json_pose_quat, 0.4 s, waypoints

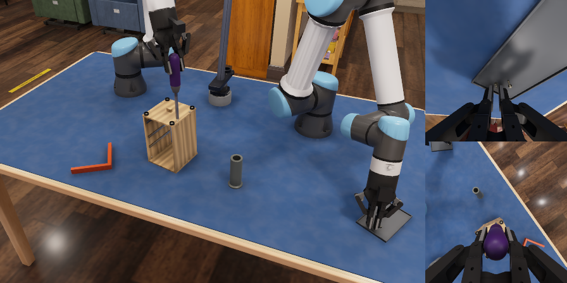R 480 38 387, 20 28 -94, 82 -57 0, 31. L 514 663 30, 34 6 -94, -17 98 0, 9. Camera 1363 506 845, -75 -30 -59, -37 93 0
{"right": {"position": [0.480, 0.038, 0.387], "rotation": [0.081, -0.873, -0.455, -0.157], "gripper": 0.031}, "left": {"position": [0.514, 0.663, 0.030], "rotation": [0.172, -0.086, 0.981, 0.016], "gripper": 0.009}}

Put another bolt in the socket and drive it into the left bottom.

{"right": {"position": [0.480, 0.037, 0.388], "rotation": [0.082, -0.877, -0.448, -0.154], "gripper": 0.022}, "left": {"gripper": 0.004}}
